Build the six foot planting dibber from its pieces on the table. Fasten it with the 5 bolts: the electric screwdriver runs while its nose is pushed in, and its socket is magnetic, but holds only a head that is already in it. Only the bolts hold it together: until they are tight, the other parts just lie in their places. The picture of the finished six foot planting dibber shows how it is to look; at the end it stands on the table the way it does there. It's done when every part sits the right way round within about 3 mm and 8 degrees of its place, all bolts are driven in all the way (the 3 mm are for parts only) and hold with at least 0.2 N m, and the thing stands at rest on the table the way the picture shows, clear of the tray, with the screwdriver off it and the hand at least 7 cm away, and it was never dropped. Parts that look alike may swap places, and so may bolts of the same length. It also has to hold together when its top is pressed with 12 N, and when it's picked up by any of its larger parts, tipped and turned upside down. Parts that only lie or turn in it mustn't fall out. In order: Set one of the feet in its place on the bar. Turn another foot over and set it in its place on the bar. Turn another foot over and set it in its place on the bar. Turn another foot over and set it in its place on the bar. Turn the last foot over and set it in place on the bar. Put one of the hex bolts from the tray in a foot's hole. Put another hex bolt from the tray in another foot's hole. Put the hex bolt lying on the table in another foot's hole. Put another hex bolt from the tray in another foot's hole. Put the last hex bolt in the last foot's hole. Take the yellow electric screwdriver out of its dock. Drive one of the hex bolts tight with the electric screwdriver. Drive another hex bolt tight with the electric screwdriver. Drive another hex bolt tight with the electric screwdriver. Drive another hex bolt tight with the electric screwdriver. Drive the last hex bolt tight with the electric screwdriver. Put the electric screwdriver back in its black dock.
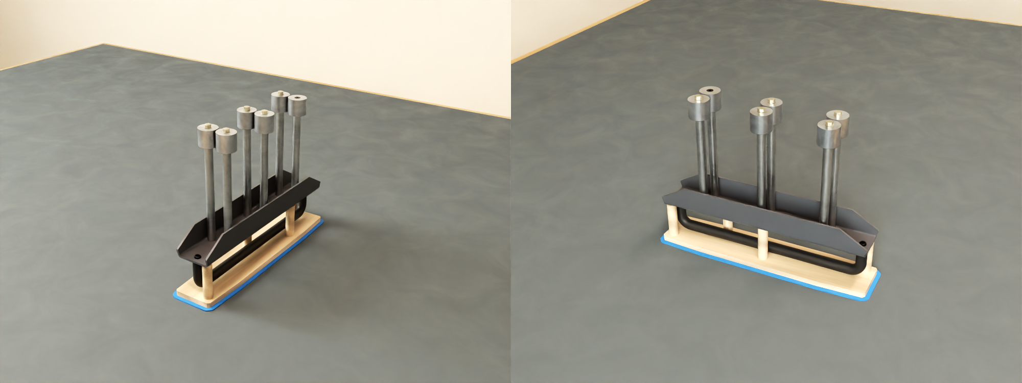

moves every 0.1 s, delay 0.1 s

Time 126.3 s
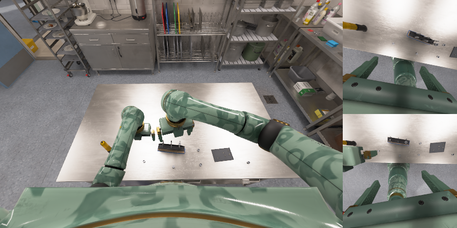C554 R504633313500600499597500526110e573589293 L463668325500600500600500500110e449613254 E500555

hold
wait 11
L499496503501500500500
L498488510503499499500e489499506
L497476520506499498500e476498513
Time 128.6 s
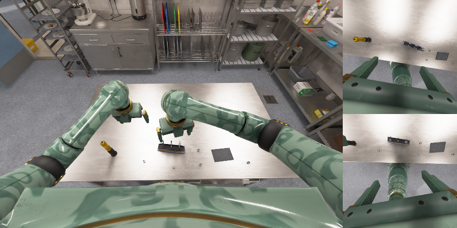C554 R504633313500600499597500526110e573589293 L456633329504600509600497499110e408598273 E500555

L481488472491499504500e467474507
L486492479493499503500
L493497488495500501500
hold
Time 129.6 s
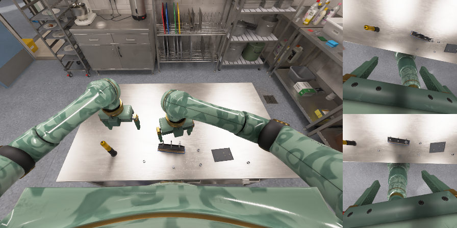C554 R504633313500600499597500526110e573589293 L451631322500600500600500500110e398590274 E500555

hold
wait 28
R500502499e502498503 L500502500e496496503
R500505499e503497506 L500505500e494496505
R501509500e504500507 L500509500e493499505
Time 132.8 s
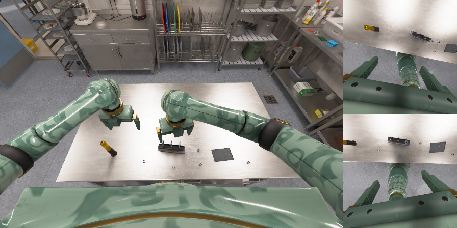C554 R504633313500600499597500526110e574588295 L451631322500600500600500500110e397589276 E500555

R500511501e503504507 L500512500e494503505
R500515500e503507506 L500515500e494507505
R500518499e503510506 L500517499e495511504
R501521499e503514506 L500521499e495514504
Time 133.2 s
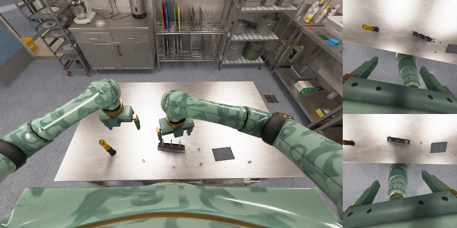C554 R504633313500600500597500526110e575584297 L451631322500600500600500500110e394585277 E500555

R500524500e502517506 L500524499e496517504
R500527500e502520506 L500527500e496520504
R500529500e502523506 L500529500e496523504
R500531500e502526506 L500532500e496527504
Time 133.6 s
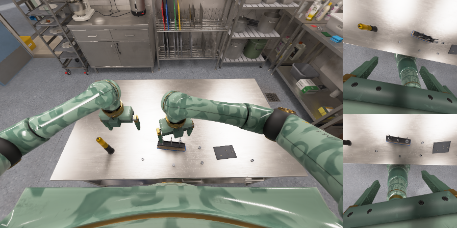C554 R504635313500600500596500526110e575582298 L451632322500600500600500500110e393583278 E500555

R500534499e502529507 L500534499e495531505
R500536499e502532509 L500535499e494534507
R500538499e503536511 L500537499e493537509
R500539500e503539514 L500539499e492540511
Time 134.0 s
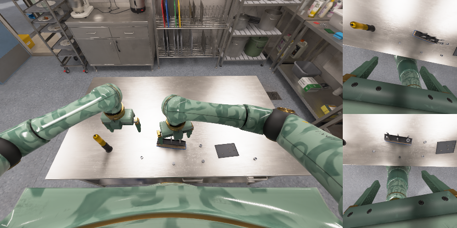C554 R504640313500600499597500526110e575583298 L451637322500600500600500500110e393584277 E500555

R500539500e504542517 L500540500e490544513
R500540500e505546520 L500540500e488547515
R500541499e505549523 L500541499e486551518
R500541500e506552527 L500541499e483554520
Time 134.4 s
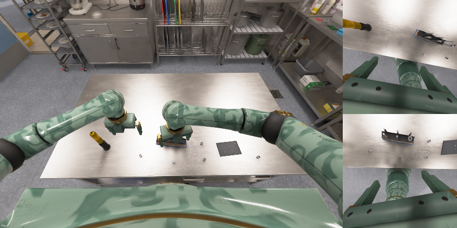C554 R504647312500600499597500526110e575584297 L451645322500600499600500500110e394586276 E500555

R501541499e507555531 L500541499e481557523
R501540499e508557534 L500540500e478559526
R500539500e509560538 L500539500e476562529
R500538500e509562542 L500537499e474565531
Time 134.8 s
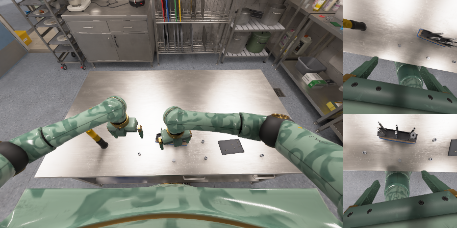C554 R504655312500600499596500526110e574585295 L451652321500600499600500500110e396587275 E500555

R500536500e510563546 L499536499e471567533
R500534499e511564550 L499535499e469568536
R499532500e512565552 L500533499e467569538
R499530500e513565555 L500530500e466569540
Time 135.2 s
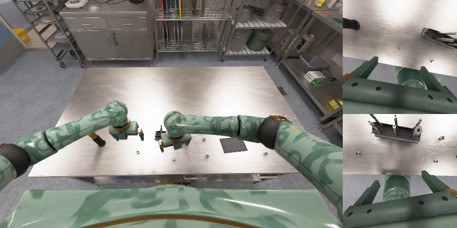C554 R504658311500600499597500526110e573587295 L451657320500600499600500500110e396589274 E500555

R500528500e513564557 L500528500e465569541
R500526499e514563559 L500525499e463567542
R500522500e514561560 L499521499e462565542
R500519500e513558560 L499519499e463562543
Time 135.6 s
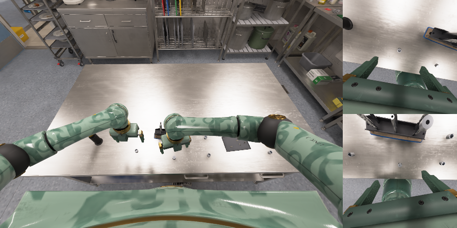C554 R504659310500600500596500526110e573586295 L451657319500600500600500500110e396588274 E500555

R500516500e513554560 L500516500e464559543
R500513499e512549559 L500512500e465555542
R500509500e511543557 L500509499e466549540
R500505500e510537554 L499506499e468543539
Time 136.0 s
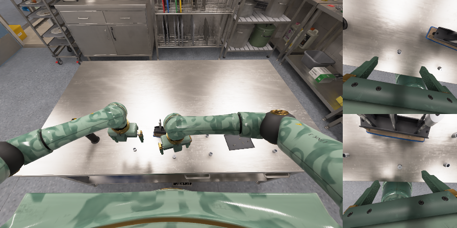C554 R504655308500600500597500526110e574582298 L451653317500600500600500500110e393585275 E500555

Re508530550 Le471536537
Re507525545 Le474530533
Re506523542 Le476528531
Re506526541 Le476529531
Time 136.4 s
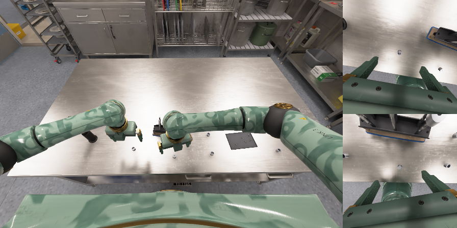C554 R504652307500600500597500526110e574579299 L451650317500600500600500500110e392583275 E500555

Re507527541 Le475529531
Re507527541 Le475529531
Re507527541 Le475529531
hold
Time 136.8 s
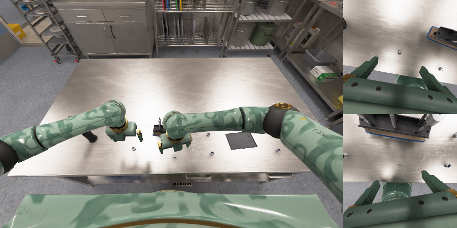C554 R504652307500600499597500526110e574579299 L451650316500600500600500500110e392583275 E500555

hold
R500505499 L500504499
R500513499e500512502 L501512499e499510503
R500520499e501521505 L501521499e497518506
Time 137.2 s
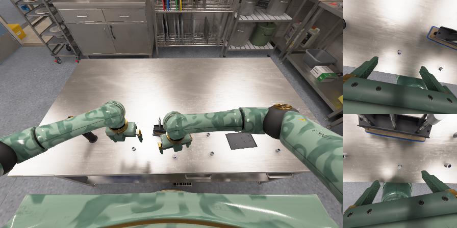C554 R504653307500600500597500526110e574580299 L451651316500600500600500500110e392584275 E500555

R500524500e501526507 L500525500e496522507
R500521501e501523507 L499521501e496520506
R500515500 L500514500
hold
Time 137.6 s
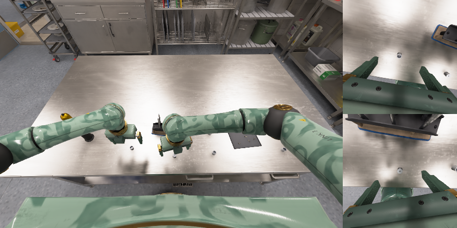C555 R504653304500600499597500526110e575579298 L451651313500600500600500500110e391582274 E500555

hold
hold
hold
hold
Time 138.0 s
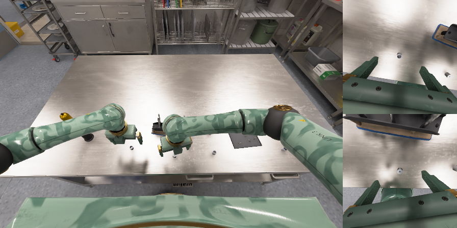C554 R504653305500600499596500526110e574580298 L451651314500600500600500500110e391582275 E500555

hold
hold
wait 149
R500501500500500500479 L499498500
R500504500 L496496500
